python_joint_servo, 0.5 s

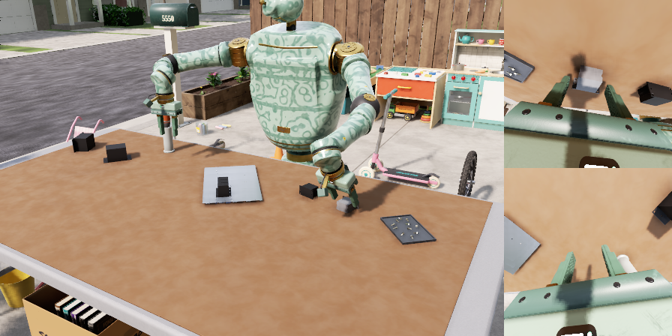R joints 82 63 -76 108 117 -110 -108, 473 -330 132, 0 0 -100, 13 -99 0, 50. L joints 74 34 -65 44 122 -144 -130, 518 411 40, -49 11 -86, -23 -97 0, 66. Torso joints 269. Base. Camera 1745 878 662, -78 -51 -37, -54 84 -3
right.servo_j([1.433, 1.106, -1.321, 1.884, 2.046, -1.919, -1.889])
right.gripper.move(0.050)
left.servo_j([1.294, 0.596, -1.138, 0.766, 2.130, -2.510, -2.269])
left.gripper.move(0.066)
torso.move(0.269)
base.move(0.000, 0.000, 0.000)

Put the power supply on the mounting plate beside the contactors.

left.servo_j([1.236, 0.626, -1.121, 0.821, 2.083, -2.451, -2.293])
